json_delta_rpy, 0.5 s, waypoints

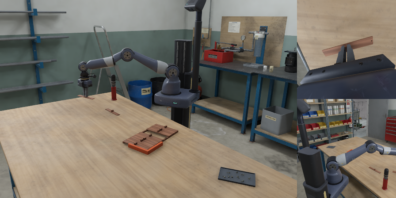R 440 -549 76, 0 0 -100, 9 100 0, 7. Base. Camera 1920 819 660, -84 -46 -30, -48 88 0

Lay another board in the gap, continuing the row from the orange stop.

{"arm": {"position": {"x": 47.0, "y": 145.6, "z": 24.0}, "rotation": {"roll": 0.0, "pitch": 0.1, "yaw": 32.8}, "grip": 0.04}, "base": {"forward": -0.1, "left": -0.2, "turn_left": 0.0}}
